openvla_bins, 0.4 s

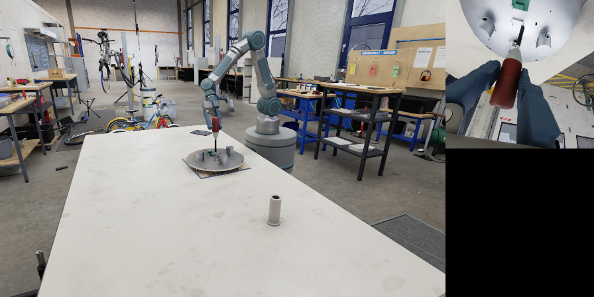R -21 -115 1337, 24 93 -29, 92 -12 37, 37. Base. Camera 530, 1 -94 -33

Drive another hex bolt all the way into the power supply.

128 134 128 128 128 128 78 128 128 128
